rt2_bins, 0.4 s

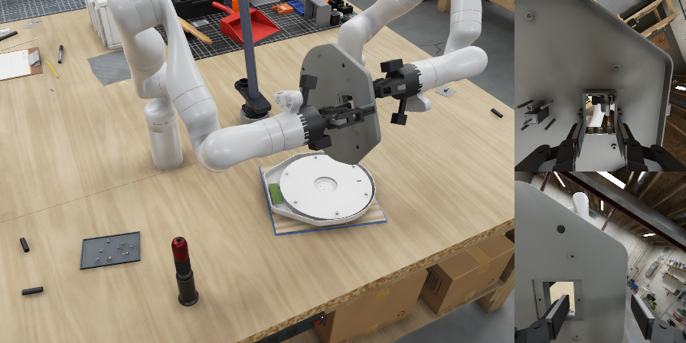R 554 -30 1171, -1 100 0, 87 1 50, 80. L 497 13 1160, 0 -100 0, 86 1 50, 42. Camera 1199 -571 1741, -67 32 -67, 44 90 0

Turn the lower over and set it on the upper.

0 128 132 128 128 128 129 15 128 128 128 128 128 128 164
